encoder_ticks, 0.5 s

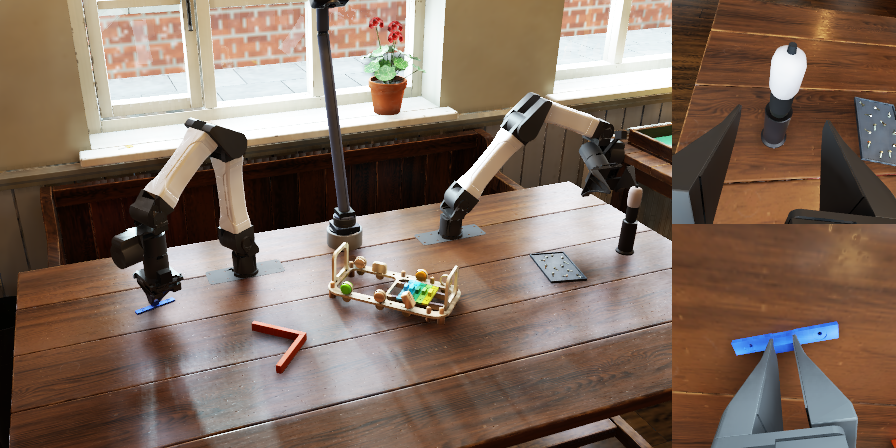R joints -61 3 124 53 90 -79, 147 -544 22, 0 1 -100, -31 95 1, 17. L joints -86 40 71 76 26 78, 260 703 164, 89 -12 -44, -16 -99 -4, 75. Camera 1708 -642 952, -84 30 -44, 34 94 -1
1354,2083,3464,2647,3067,1149,17,1068,2506,2860,2918,2346,2938,75

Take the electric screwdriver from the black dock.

1354,2083,3464,2647,3067,1149,15,1069,2513,2926,2827,2346,3000,75
